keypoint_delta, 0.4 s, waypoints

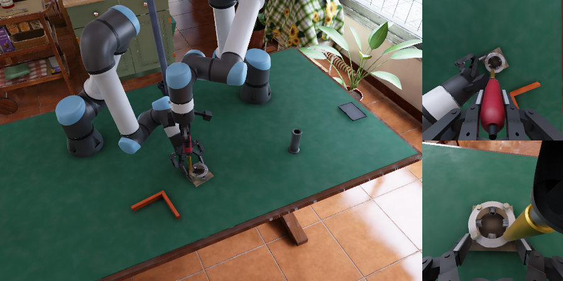R -109 1042 899, 40 75 -52, -80 1 -60, 75. L -121 866 878, 0 100 -1, 13 -1 -99, 29. Camera 1825, -3 71 71, 100 4 0

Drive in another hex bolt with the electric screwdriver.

R500511499495503500502502505 L505478504499501516503500487
